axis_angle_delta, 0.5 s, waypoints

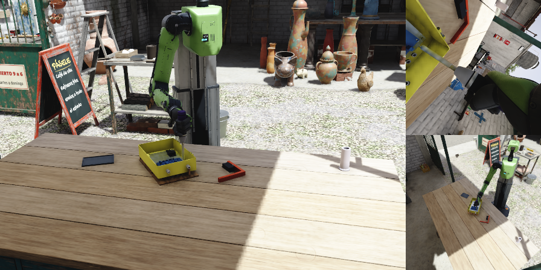R 615 -334 975, 75 -65 -11, 65 76 -10, 0, tips 36 63 103, 20 35 71, 6 34 70, -9 30 66. Base. Camera 2177 -756 1590, -88 30 -37, 34 94 -3

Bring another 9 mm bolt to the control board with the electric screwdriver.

position: -0.1 0.1 0.1; rotation: 0.71 0.66 -0.25 0.3; thumb: -0.1 0.3 -0.1; index: 0.2 1.1 -1.5; middle: 0.0 0.9 -1.2; ring: -0.1 1.1 -1.3
base: 0.0 0.0 0.0
